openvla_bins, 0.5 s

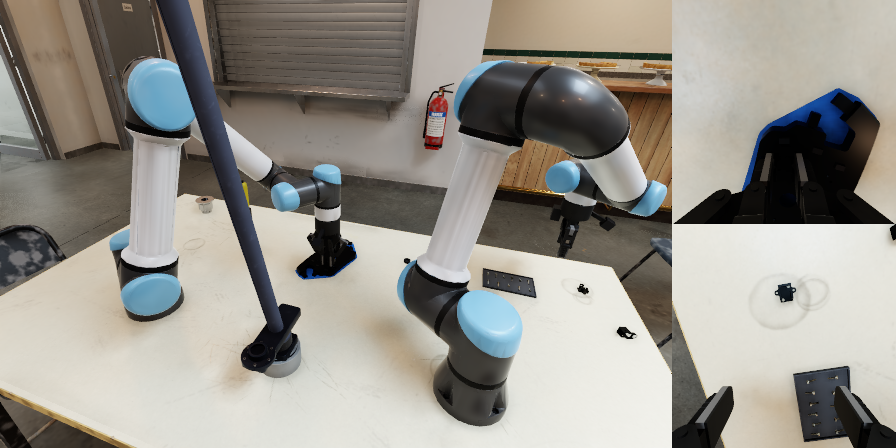R 665 66 1047, -2 88 48, -49 41 -77, 85. L -26 106 1116, -1 87 49, -94 -17 29, 18. Camera 682, 1 -88 -48

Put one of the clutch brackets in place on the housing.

128 128 128 128 128 128 254 128 133 130 128 129 129 1
